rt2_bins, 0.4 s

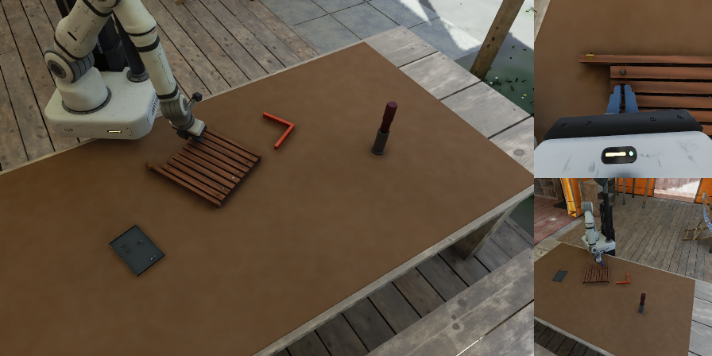R 131 380 802, -32 15 -93, 41 91 0, 6. Base. Camera 1133 662 1849, -62 -2 -78, -4 100 1

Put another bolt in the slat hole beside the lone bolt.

0 128 128 128 128 128 128 206 128 128 128
